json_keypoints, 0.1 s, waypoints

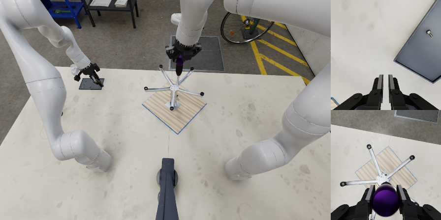R 422 -30 1128, 35 9 -93, 20 -98 -1, 36. L 518 445 823, -8 -26 -96, 85 49 -20, 9. Camera -93 4 1570, 51 3 -86, 6 -100 0
{"right": {"points": [379.1, -40.6, 1240.0, 416.0, -2.9, 1128.6, 427.3, -58.0, 1127.9]}, "left": {"points": [527.4, 476.6, 938.6, 530.5, 451.8, 820.4, 506.2, 437.8, 826.1]}}

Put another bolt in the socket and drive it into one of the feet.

{"right": {"points": [378.9, -40.8, 1240.8, 416.8, -7.5, 1129.4, 426.2, -53.4, 1128.8]}, "left": {"points": [538.8, 509.4, 935.1, 543.1, 507.6, 814.3, 527.8, 482.9, 817.7]}}
